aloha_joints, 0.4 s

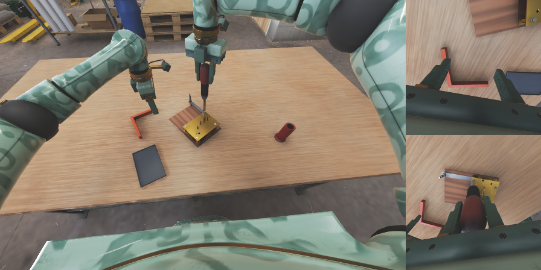R joints 117 9 -106 64 -102 102 50, 594 -51 221, 0 1 -100, -50 -87 -1, 35. L joints 84 24 -68 75 113 -123 10, 595 156 117, 0 0 -100, -98 -20 1, 80. Torso joints 252. Base. Camera 173 -6 513, 54 -5 -84, -9 -100 0
[1.460, 0.418, -1.191, 1.304, 1.973, -2.144, 0.179, 0.73, 2.036, 0.158, -1.846, 1.118, -1.780, 1.784, 0.874, 0.32, 0.252, 0.000, 0.000, 0.000]

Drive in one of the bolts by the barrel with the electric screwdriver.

[1.458, 0.418, -1.191, 1.304, 1.972, -2.143, 0.179, 0.73, 2.053, 0.167, -1.838, 1.157, -1.778, 1.792, 0.900, 0.23, 0.253, 0.000, 0.000, 0.000]
